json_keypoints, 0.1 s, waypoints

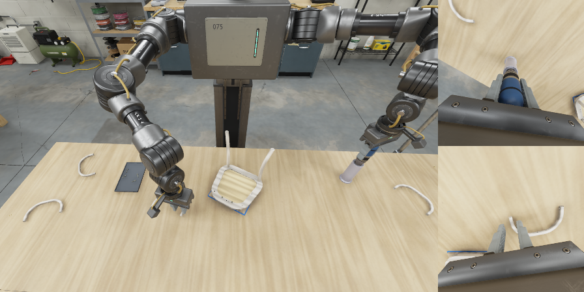R 608 -181 50, 0 0 -100, -24 -97 0, 25. L 428 475 161, 0 0 -100, 38 -92 0, 35. Base. Camera 910 -15 713, -67 -5 -74, -5 100 -2
{"right": {"points": [607.4, -181.6, 169.8, 613.4, -159.6, 49.9, 602.5, -202.8, 49.7]}, "left": {"points": [428.2, 475.6, 280.7, 438.7, 449.8, 160.8, 417.9, 500.3, 160.5]}, "base": [0.0, 0.0, 0.000]}

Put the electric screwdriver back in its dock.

{"right": {"points": [607.4, -182.1, 170.3, 612.9, -159.5, 50.5, 602.3, -202.7, 50.1]}, "left": {"points": [427.9, 475.5, 273.6, 431.8, 465.8, 153.7, 424.2, 484.3, 153.6]}, "base": [0.0, 0.0, 0.001]}
